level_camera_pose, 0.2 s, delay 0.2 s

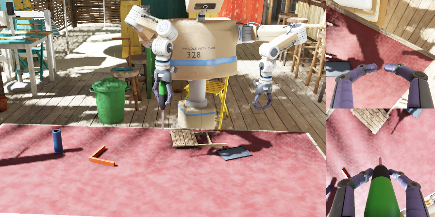R 2 534 1419, 2 100 0, 69 -1 -72, 29, tips 0 -23 146, 0 23 146. L 514 676 1674, 0 100 0, 91 1 42, 12, tips 0 15 130, 0 -14 131. Base. Camera 828, 0 37 93, 100 0 0
R501634605502600500569499428029t500500500i500500500 L628669669500600500591501542012t500500500i500500500 B500500500

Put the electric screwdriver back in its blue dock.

R502633605501600500570499428013t500522492i500469486 L629669669499600500591501542013t500501500 B499491496
